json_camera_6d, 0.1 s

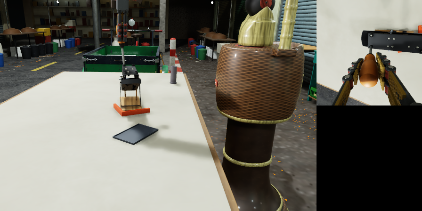R -175 -333 1241, -8 84 53, 23 54 -81, 35. Base. Camera 400, 1 -95 -31
{"arm": {"position": [-0.175, -0.333, 1.241], "rotation": [0.970, -0.058, 0.235, 0.229, 0.537, -0.812], "gripper": 0.035}, "base": [0.000, 0.000, 0.000]}

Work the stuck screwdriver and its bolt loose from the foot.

{"arm": {"position": [-0.170, -0.324, 1.244], "rotation": [0.970, -0.065, 0.234, 0.231, 0.543, -0.807], "gripper": 0.019}, "base": [0.000, 0.000, 0.000]}
